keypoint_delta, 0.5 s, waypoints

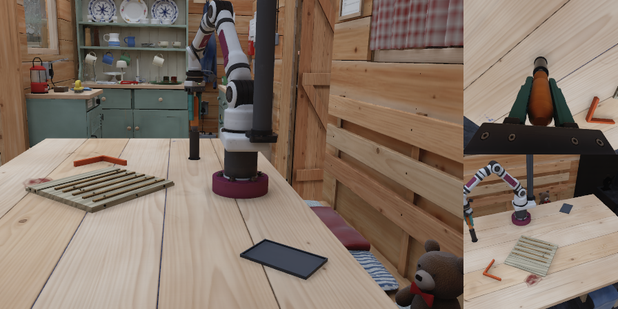R -138 222 1633, 0 100 0, -56 0 -83, 30. Camera 1149, 1 22 98, 100 -2 0

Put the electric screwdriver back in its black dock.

R500507499484500477517500526
